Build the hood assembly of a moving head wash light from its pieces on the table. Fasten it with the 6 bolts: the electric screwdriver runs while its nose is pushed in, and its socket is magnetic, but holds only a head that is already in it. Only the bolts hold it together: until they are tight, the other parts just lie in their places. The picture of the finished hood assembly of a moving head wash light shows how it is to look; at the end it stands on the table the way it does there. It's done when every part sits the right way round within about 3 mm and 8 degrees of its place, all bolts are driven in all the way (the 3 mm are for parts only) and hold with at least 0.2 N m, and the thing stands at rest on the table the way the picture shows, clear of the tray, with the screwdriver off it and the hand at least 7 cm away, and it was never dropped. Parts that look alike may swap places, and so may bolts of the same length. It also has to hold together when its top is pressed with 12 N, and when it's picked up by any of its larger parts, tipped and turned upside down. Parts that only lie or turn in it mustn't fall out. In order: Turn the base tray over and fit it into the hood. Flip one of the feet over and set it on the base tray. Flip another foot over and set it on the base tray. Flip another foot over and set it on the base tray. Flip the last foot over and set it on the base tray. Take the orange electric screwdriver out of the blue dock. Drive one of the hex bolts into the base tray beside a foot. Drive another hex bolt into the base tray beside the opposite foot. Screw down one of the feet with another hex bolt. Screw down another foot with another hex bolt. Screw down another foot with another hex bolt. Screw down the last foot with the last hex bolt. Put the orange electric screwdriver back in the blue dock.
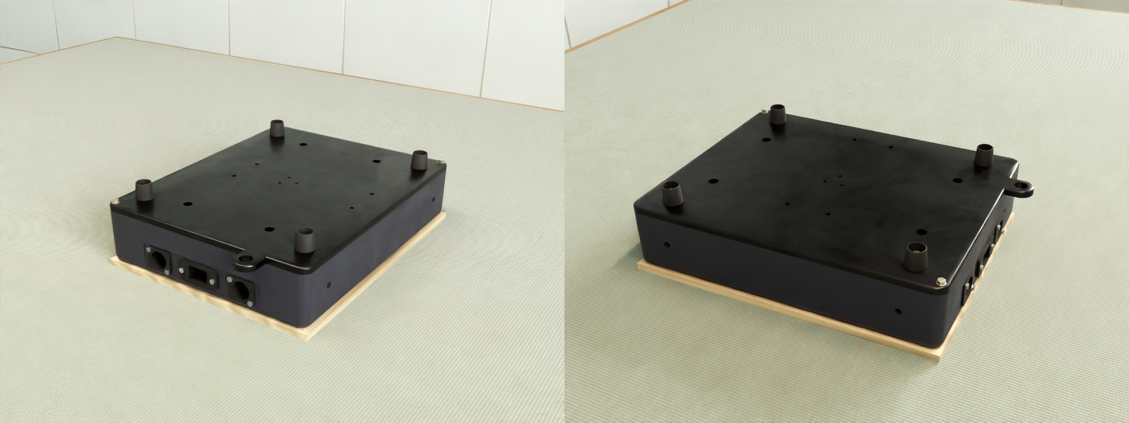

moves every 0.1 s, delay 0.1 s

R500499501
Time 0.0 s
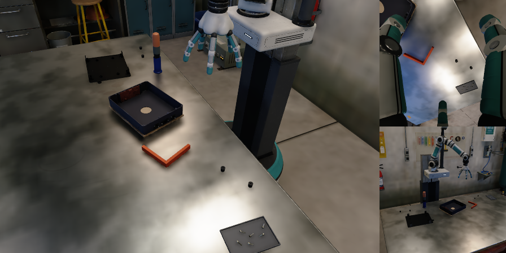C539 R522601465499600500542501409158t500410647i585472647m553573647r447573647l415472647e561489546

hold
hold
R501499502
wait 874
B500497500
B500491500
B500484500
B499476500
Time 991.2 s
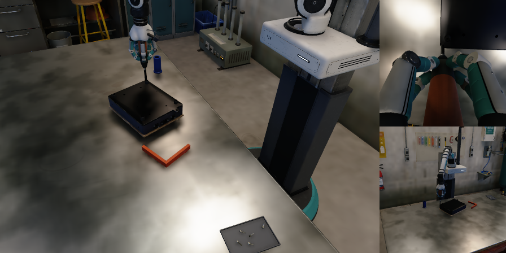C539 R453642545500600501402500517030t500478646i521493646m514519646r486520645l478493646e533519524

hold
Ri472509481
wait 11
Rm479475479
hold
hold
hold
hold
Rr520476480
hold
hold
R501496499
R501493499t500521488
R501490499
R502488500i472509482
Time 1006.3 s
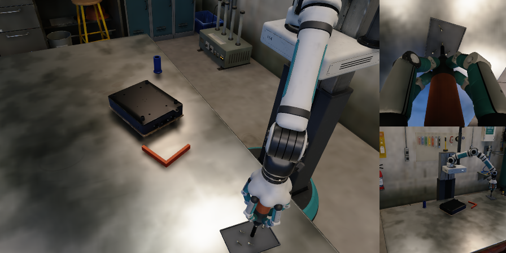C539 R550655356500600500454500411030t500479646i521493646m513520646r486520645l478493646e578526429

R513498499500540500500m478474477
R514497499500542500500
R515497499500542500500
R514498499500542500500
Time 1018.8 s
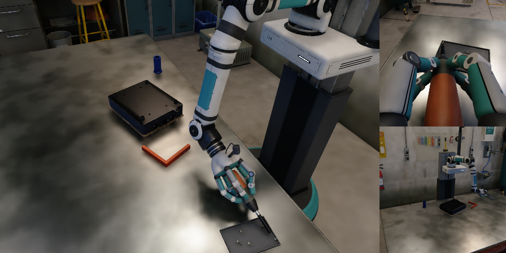C539 R546672381552540424433574493030t500479646i521495646m513520646r486521645l478494646e538550450

R505503495t499514492
R505502496t499514492
R505500497t499514493
R505499498t499514493
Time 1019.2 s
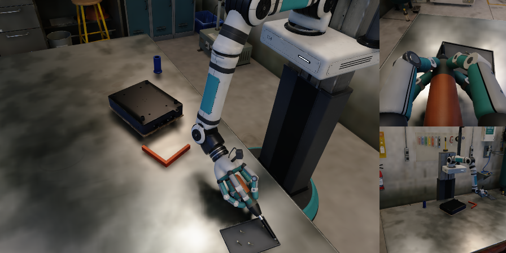C539 R548674378551540424433574493030t500479646i521495645m513520646r486521645l477494646e540552447

R504499498t499514493
R503499498501500499500t499514493
R503499497503502495500t499514492i478512485
R502499498508506487500t499514492
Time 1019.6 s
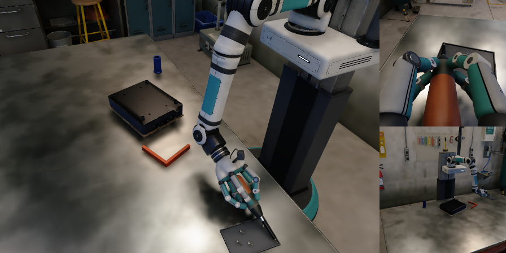C539 R549674377551539424435576496030t500479646i521495645m513520646r486521645l477494646e540552447

R502499498514510480500t499514493
R502499498517512476500t499514493
R502499498516512476500t499514493
R501500499510508484500t499514493
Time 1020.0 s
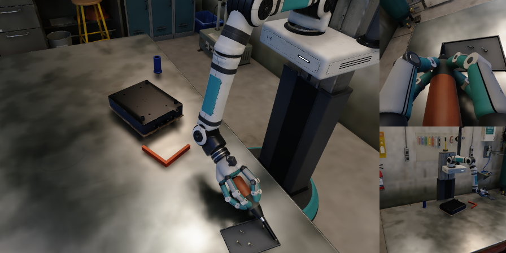C539 R548674377552540424459589519030t500479646i521495645m513520646r486521645l477494646e541552446

Rt499514493
R502499500494495509500t499514493
R503498500487489520500t499514493
R503499500484487525500t499514493
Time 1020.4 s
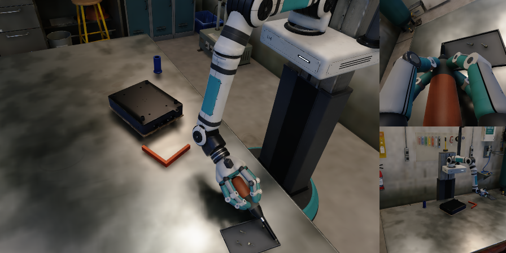C539 R548674377552539424455588515030t500479646i521495645m513520646r486521645l477494646e540552446

R503499499483487526500t499514492m478473476
R503499499482486526500t499514492
R503499500482486526500t499514493i478512486
R502500500482487526500t499514493
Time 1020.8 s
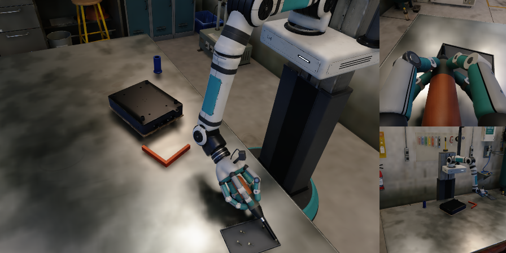C539 R549674377552539424429569487030t500479646i521495645m512520646r486521645l477494646e541552446

R503500500483487525500t499514493i478511486l527516481
R503500499486489521500t499514492
R502499499489491516500t499514492r521473476l526516481
R501498501494495509500t499514492
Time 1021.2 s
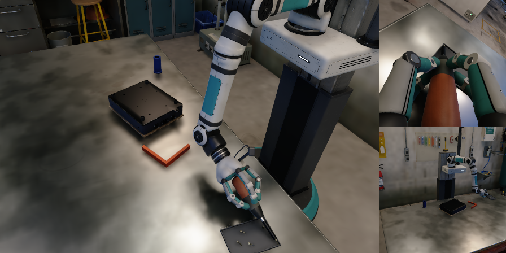C539 R549674377552539424415535460030t500479646i521495645m512520646r486521645l477494646e541553446

R500496502t499514492
R499495503501501498500t499514492
R497494503504503493500t499515493m479473477
R495493506509507487500t499515493i478511486
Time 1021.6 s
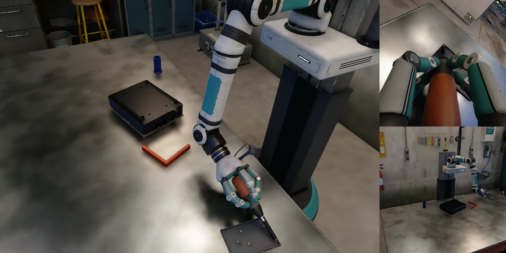C539 R548673377552539424416537461030t500479646i521495645m512520646r486521645l477494646e540552447

R494492507512509482500t499515493l526517481
R494493508513510480500t499515492l527517481
R494495508513510480500t499515492r521473477
R495496508512509483500t499515492
